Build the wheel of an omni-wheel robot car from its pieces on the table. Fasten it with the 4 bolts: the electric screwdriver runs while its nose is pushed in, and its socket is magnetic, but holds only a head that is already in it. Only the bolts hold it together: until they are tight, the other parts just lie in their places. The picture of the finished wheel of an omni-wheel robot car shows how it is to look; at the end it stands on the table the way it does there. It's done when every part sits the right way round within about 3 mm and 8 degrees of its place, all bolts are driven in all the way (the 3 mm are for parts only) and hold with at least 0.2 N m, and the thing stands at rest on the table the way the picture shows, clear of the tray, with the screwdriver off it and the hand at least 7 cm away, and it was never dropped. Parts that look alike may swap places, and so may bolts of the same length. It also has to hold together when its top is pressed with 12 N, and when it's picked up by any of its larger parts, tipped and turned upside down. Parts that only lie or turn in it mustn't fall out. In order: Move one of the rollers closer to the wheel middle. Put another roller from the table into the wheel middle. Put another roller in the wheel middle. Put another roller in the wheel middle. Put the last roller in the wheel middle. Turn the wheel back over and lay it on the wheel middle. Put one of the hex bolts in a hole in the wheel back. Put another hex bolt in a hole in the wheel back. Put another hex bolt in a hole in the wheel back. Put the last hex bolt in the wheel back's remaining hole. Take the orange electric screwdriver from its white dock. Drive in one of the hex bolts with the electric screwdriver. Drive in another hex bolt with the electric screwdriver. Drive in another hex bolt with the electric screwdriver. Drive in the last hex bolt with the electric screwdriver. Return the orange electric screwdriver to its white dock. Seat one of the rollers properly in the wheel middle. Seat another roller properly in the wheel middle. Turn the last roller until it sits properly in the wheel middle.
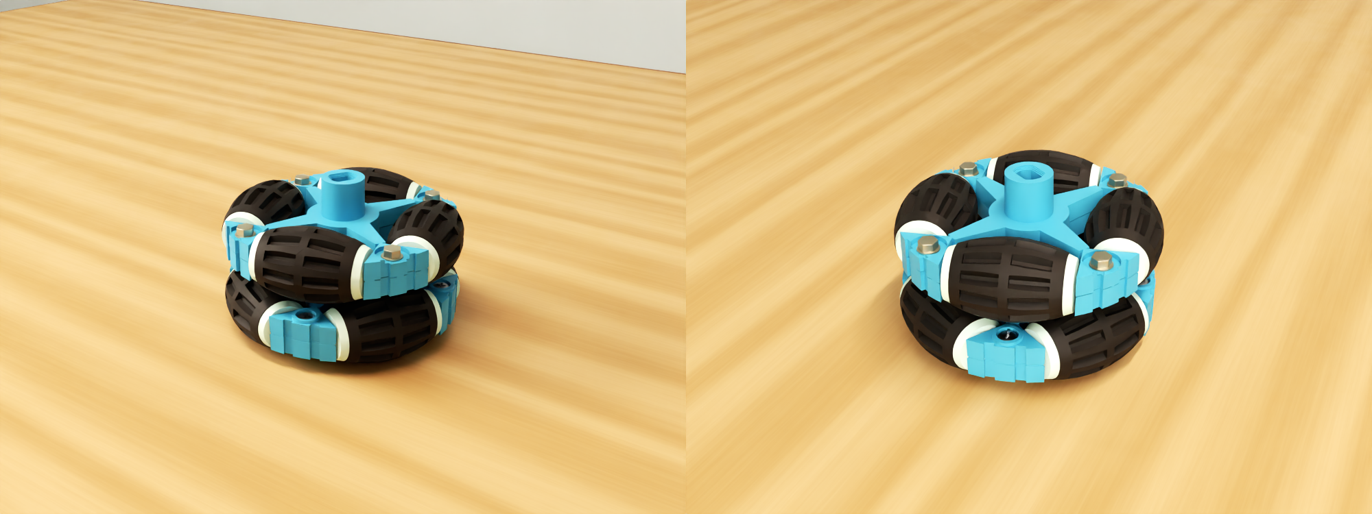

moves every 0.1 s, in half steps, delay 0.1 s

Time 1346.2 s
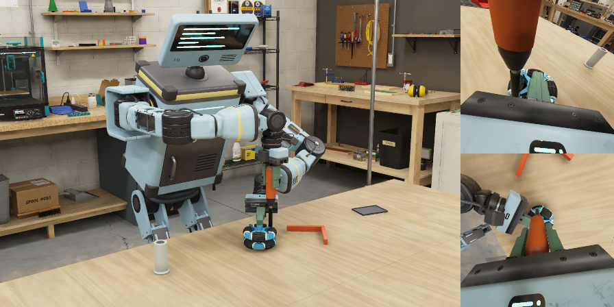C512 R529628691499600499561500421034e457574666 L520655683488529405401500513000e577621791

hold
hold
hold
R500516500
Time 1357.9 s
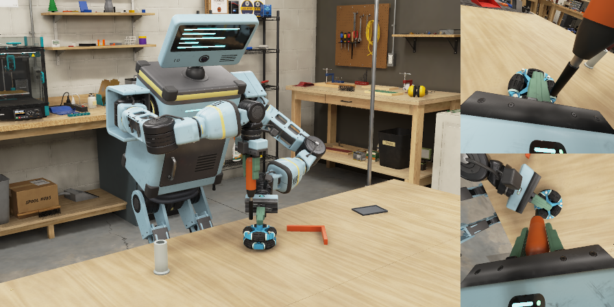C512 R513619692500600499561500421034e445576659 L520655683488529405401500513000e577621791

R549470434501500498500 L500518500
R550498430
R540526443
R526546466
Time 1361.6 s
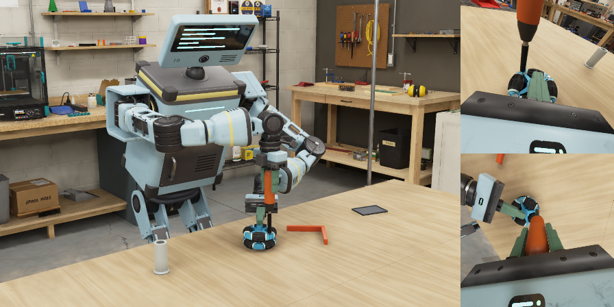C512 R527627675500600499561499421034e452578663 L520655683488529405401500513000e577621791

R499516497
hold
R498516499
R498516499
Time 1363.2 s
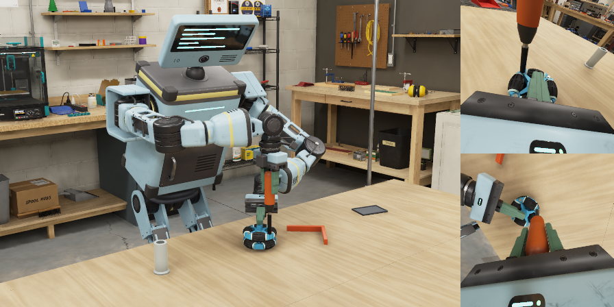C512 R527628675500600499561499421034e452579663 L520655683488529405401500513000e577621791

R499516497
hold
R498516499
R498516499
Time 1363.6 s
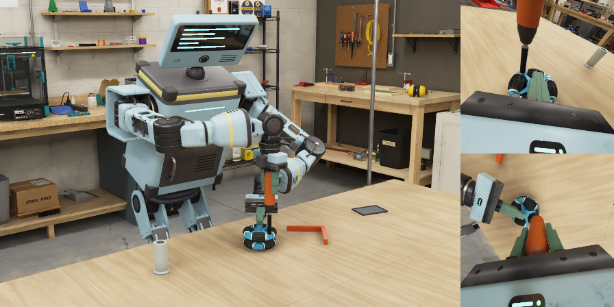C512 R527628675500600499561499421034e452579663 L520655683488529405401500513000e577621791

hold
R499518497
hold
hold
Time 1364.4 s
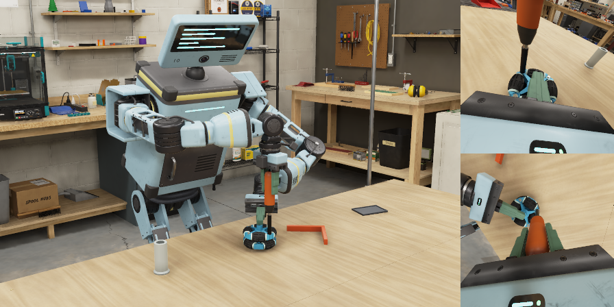C512 R527628675500600499562499421034e452579663 L520655683488529405401500513000e577621791

hold
hold
hold
R498518499
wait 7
R498514499
R498506499
R500494500
R500482500
R500472500
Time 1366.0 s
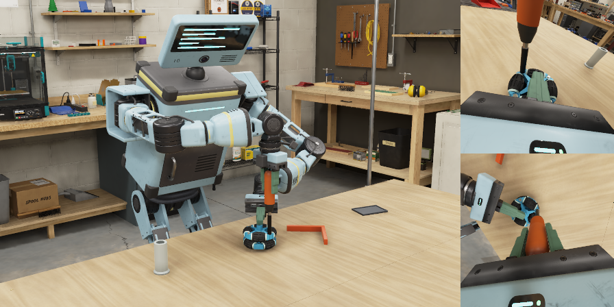C512 R527627675500600499561499421034e452578663 L520655683488529405401500513000e577621791

R498462499
R501470498
R501484498
hold
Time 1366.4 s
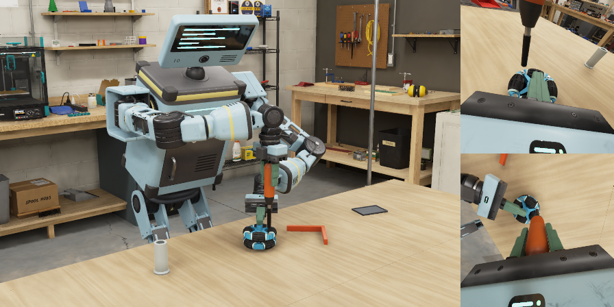C512 R526621675499600499561500421034e452575663 L520655683488529405401500513000e577621791

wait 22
L502518501
hold
L502516501
hold
hold
hold
hold
hold
hold
hold
hold
L502516501506500501514
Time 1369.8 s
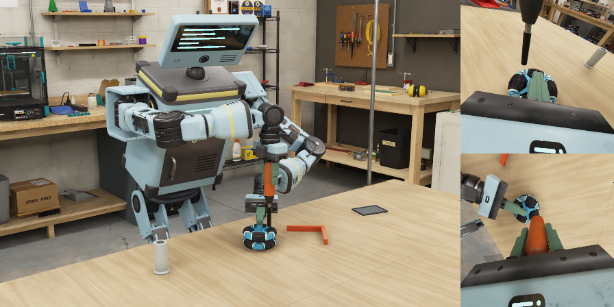C512 R527621675499600499561500421034e452575663 L520655683487529405401500513000e577621791

R495490496 L502506501509500500508
R485476489 L502490501512500499520
R471468476 L499482502516500498500
R455470467 L498484504525500498530
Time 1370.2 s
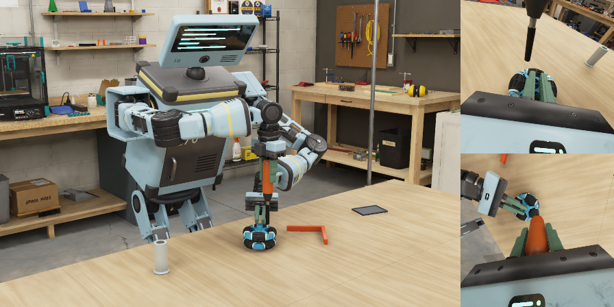C512 R524618673500600499562500421034e451574662 L521654683487535407401499513017e578619789

R442476459 L497494507537500495500
R431482452 L496498509546500494525
R425488447 L496500514553500493500
R421494446 L494500519558500493525
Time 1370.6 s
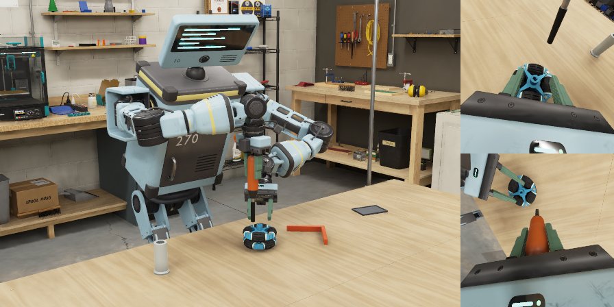C512 R511613663500600499561500421034e438572656 L520652685489560421401498513059e583605779

R421496446 L495500522558500493500
R423496446 L495500522556500492519
R430496452 L493500521549500493500
R440498458 L494498519539500495509
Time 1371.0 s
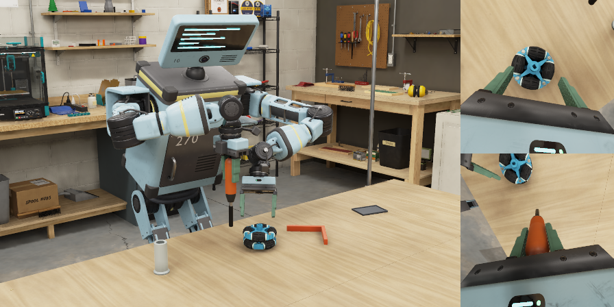C512 R494612651500600499561500421034e421572652 L519652689493588452401499512092e581586764

R452498466 L496498514530500496500
R463496475 L496496509521500498500
R476496485 L497498507512500499500
R490498493
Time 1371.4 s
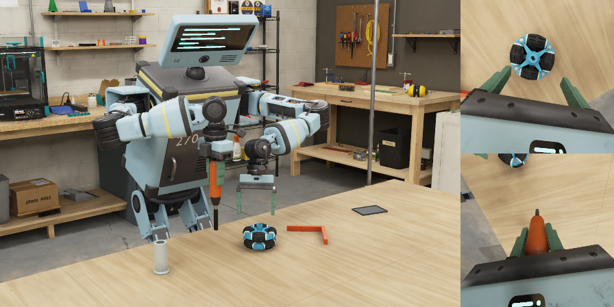C512 R484612644500600500561500421034e410573651 L518652692495596471401499512100e577580757

L500500500502500501500
hold
hold
hold
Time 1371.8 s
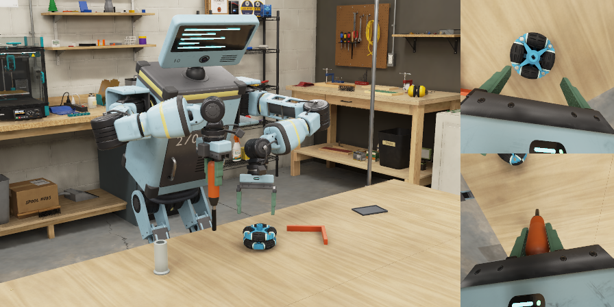C512 R483612644499600500561500421034e409573651 L518652692495596472401499512100e576580757

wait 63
L499500502500498500495
L495490502499490506500
L488478503499480513492
L481472503498472519500
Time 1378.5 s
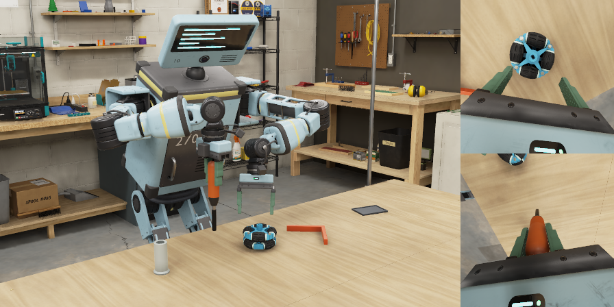C512 R483612644499600500561500421034e409573651 L517651692494596472400497509095e577580757

L476472505499464526493
L468478508502456531500
L462484507502452536493
L460492506504450537500
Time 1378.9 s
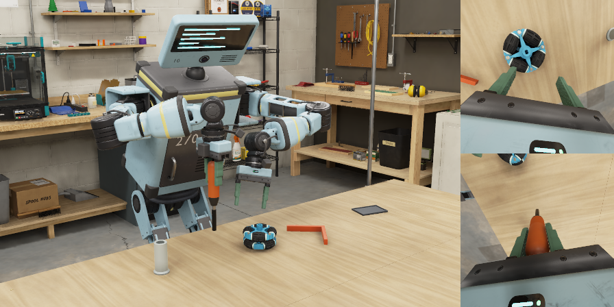C512 R483612644499600500561500421034e409573651 L512645693485594469404478482082e578582760

L459502508505450537494
L464514506509450539500
L470522504511450540493
L477528503513450541500
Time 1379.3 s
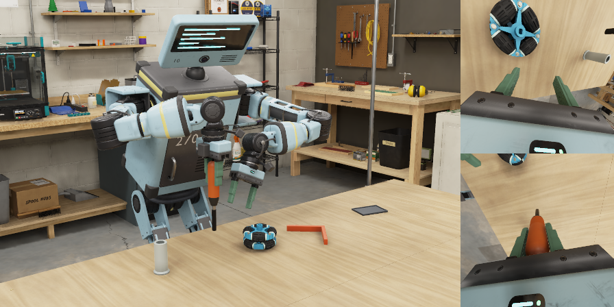C512 R483612644499600500561500421034e409573651 L504646695471589464428455447069e579592763

L479532502515452541494
L482534501515454541500
L486534498516454542492e494552533
L487536494519458541500
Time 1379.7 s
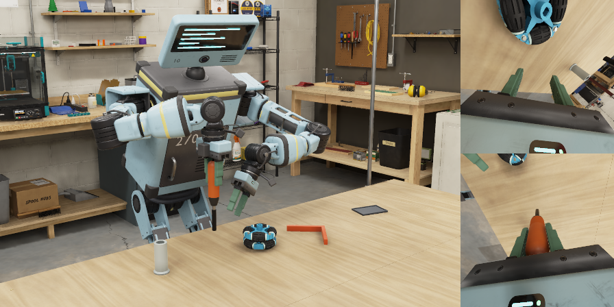C512 R483612644499600500561500421034e409573651 L499653696458582460469446422056e578605769

L487536490522460540494
L490536489521464537500
L491532485517470531497
L495530482512480523500
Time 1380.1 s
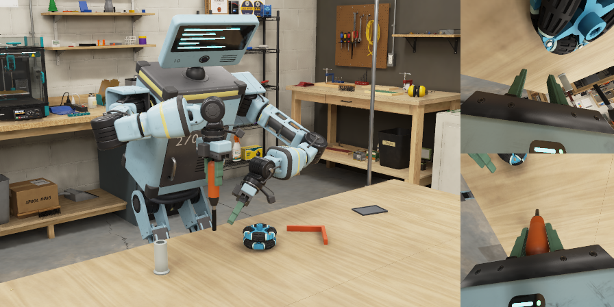C512 R483612644499600500561500421034e409573651 L496661694447574458511456411042e575615775

L495526482507488514500
L498516490504494506500
L499506497
hold
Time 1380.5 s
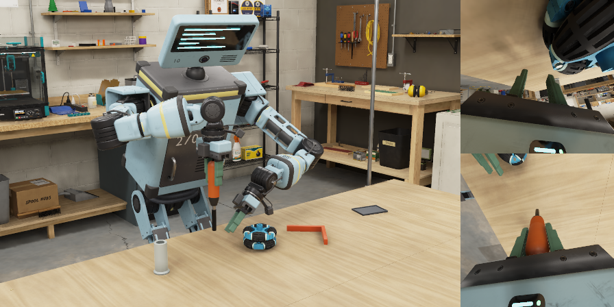C512 R483612644499600500561500421034e409573651 L495666691443570457526465410039e572620775

hold
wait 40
L501494503
L503482512499500497500
L506470520497500492500
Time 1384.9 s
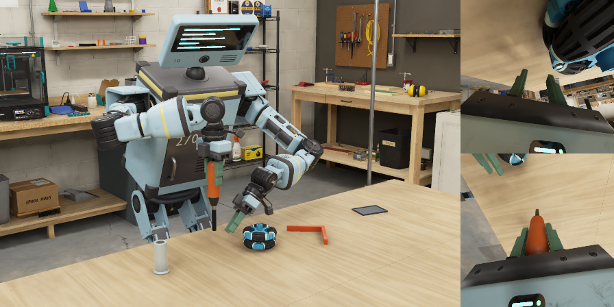C512 R483612644499600500561500421034e409573651 L495666691443570457525465410039e572620775

L513460525495500482500
L523452528492502473500
L540448528489504460500
L558458523490504454500
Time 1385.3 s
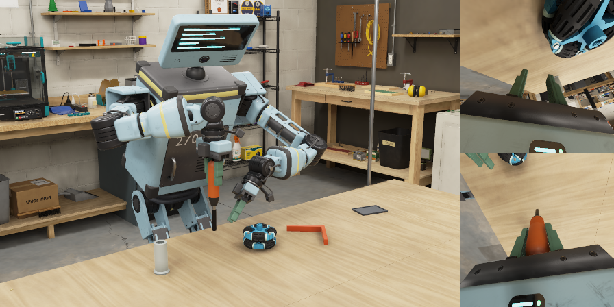C512 R483612644499600500561500421034e409573651 L498657696452575454520458411039e576615777

L574478506490504452500
L579498495493506456500
L570514496496504463500
L555524498498504471500
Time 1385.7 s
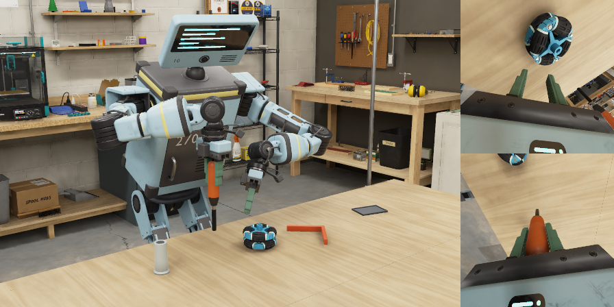C512 R483612644499600500561500421034e409573651 L513652698478583449500448415039e581606777

L537526501499502478500
L523524503499500487500
hold
hold
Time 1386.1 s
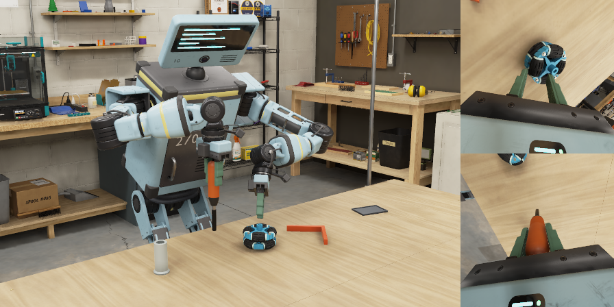C512 R483612644499600500561500421034e409573651 L522657698492585449490448415039e582606779

L500500500
hold
L500500500
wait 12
L499504497
L499510493
L500518491
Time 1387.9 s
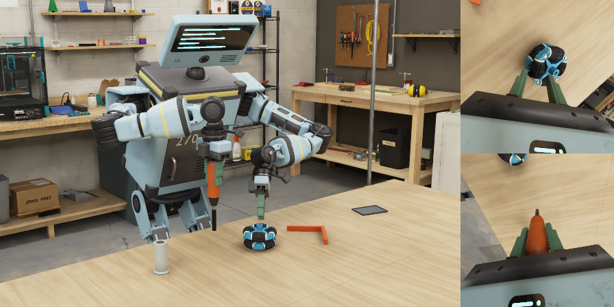C512 R483612644499600500561500421034e409573651 L522658698492585449490448415039e582606779

L499522488
L497522488e492502488
L499520488501500498500
L500514489
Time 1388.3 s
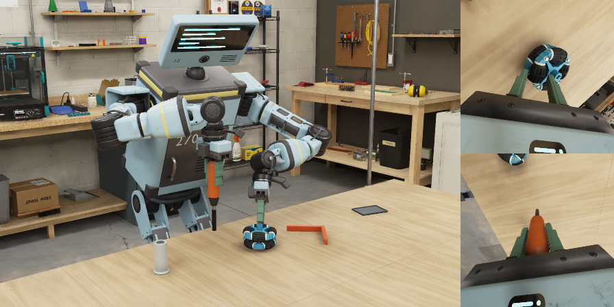C512 R483612644499600500561500421034e409573651 L522662696492586449490448415039e580607777

L499512493
L498508495
hold
hold
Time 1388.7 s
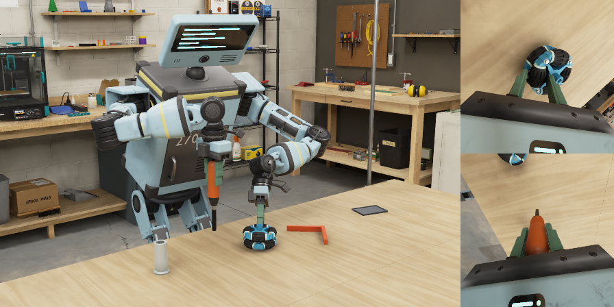C512 R483612644499600500561500421034e409573651 L522665694493586449489448415039e579608775

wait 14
L500500500500500500461
hold
hold
hold
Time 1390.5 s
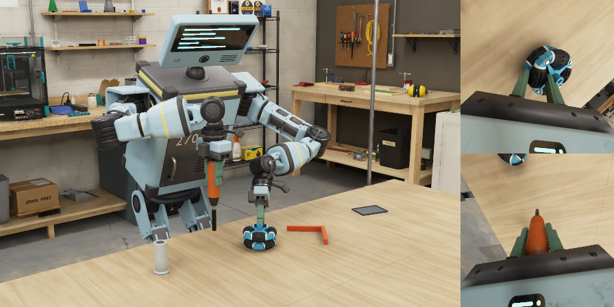C512 R483612644499600500561500421034e409573651 L522665694493586449489449415032e579608775

L500498500496500500500
L500498500486502502500
L500500500479502504500
L500498500474500504500
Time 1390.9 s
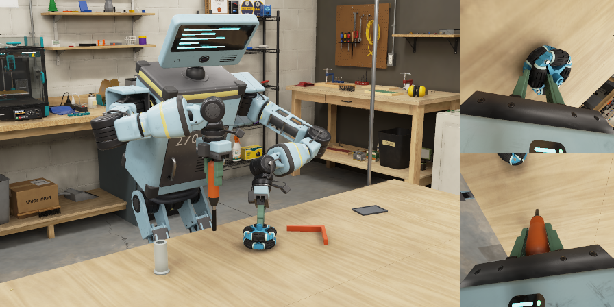C512 R483612644499600500561500421034e409573651 L522665694492583445489445417032e580609778

L500498500479500504500
L499498502488500501500
hold
hold
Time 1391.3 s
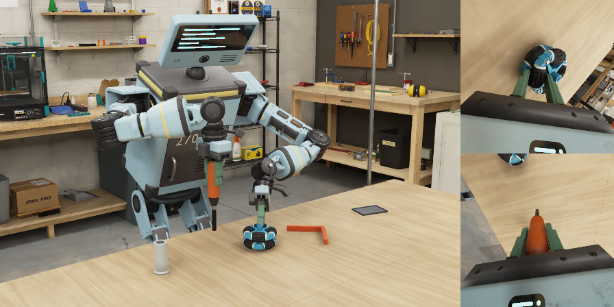C512 R483612644499600500561500421034e409573651 L522665694490574434490433426032e580613784

L500500500500500500514
L500500500500500500507
hold
hold
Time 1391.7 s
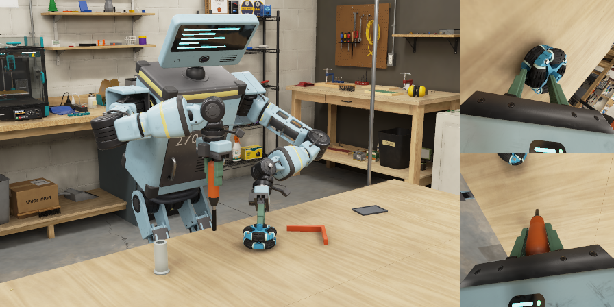C512 R483612644499600500561500421034e409573651 L522665694491574434490433426046e580613784

hold
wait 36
R492498499 L501492507
R476498496 L503478519
R458498492500502500500 L508462532
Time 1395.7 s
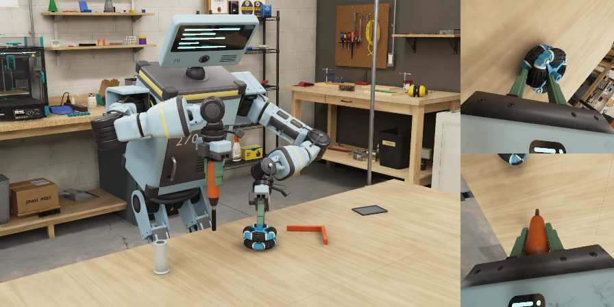C512 R483612643499600499561500421034e409573651 L522664694490574434490433426039e580613784

R443496490 L513454545
R433496488500502500500 L529450554
R424498484500502500500 L548452560
R418498483500502500500 L566462559
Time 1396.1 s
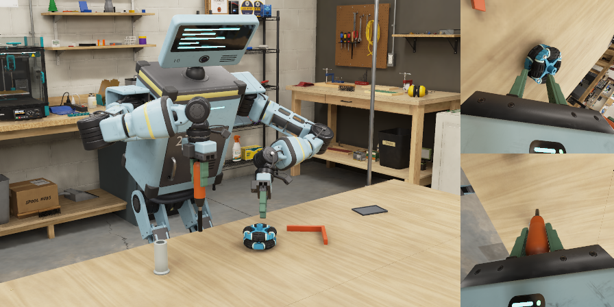C512 R471612641500600499560500420034e397573652 L526655704491574434490433426039e586607793

R418498483500504500500 L579474554
R424500484 L588486549500500500504
R433504488 L592494545
R444506488 L593496541
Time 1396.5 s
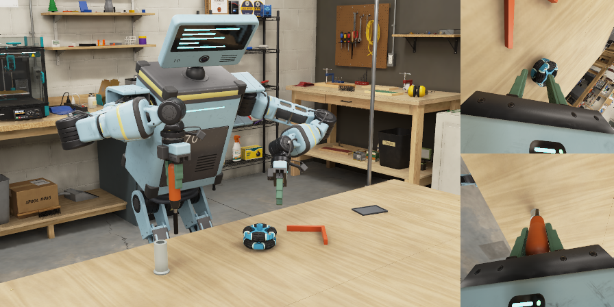C512 R453612637500600499559499419034e381574656 L542649716491574434491433426041e591596814

R458508490500502500500 L592496540500500500497
R474508495 L586496538
L575496533
R500498500 L562498527
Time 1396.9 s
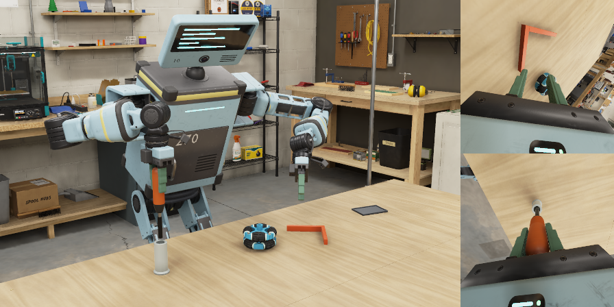C512 R444614635500600499558500418034e373574660 L562647725491574433491433427040e591586832

L549498522
R500498500 L533498514
hold
hold
